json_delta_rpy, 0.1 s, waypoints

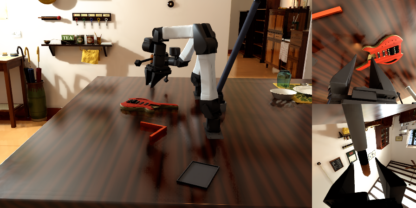R 349 -566 897, 74 -67 -3, 67 74 -2, 60. L 350 116 922, 8 -6 -100, 60 -80 10, 40. Camera 263 1599 1262, 4 -96 -28, -100 -4 1

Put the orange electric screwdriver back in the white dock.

{"right": {"position": {"x": -17.0, "y": 15.1, "z": 3.6}, "rotation": {"roll": 1.2, "pitch": 1.3, "yaw": -0.4}}, "left": {"position": {"x": 0.7, "y": 0.0, "z": 0.1}, "rotation": {"roll": 0.3, "pitch": 0.2, "yaw": -0.2}}}
